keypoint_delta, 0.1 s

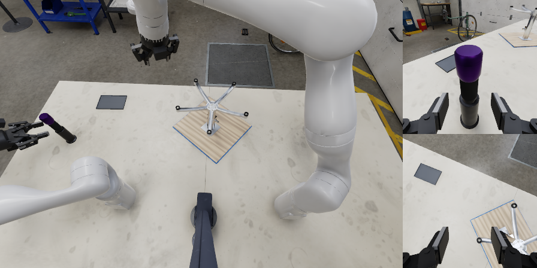R -143 401 522, -17 91 37, 93 1 38, 58. L -671 668 414, 69 38 62, 67 0 -74, 58. Camera 1570, 0 86 51, 100 0 0

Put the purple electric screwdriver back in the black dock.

R500500500500500500500500500 L492496494500500500500500500
